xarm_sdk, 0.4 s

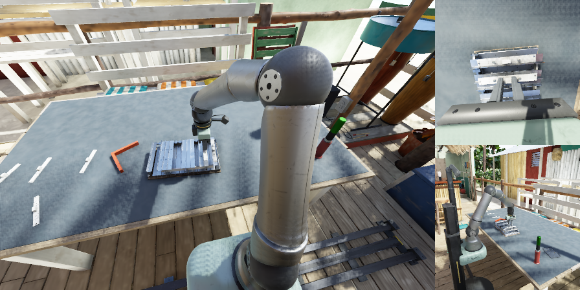R 495 92 92, 0 1 -100, -100 9 0, 17. Base. Camera 10 134 630, 66 -14 -74, -20 -98 0
arm.set_servo_cartesian([495.2, 91.8, 92.3, 179.9, 0.4, -94.9])
arm.set_gripper_position(131)
base.move(0.0, 0.0, 0.0)

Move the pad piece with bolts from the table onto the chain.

arm.set_servo_cartesian([494.1, 90.9, 82.9, 179.9, 0.4, -94.9])
arm.set_gripper_position(90)
base.move(0.0, -0.1, 0.0)
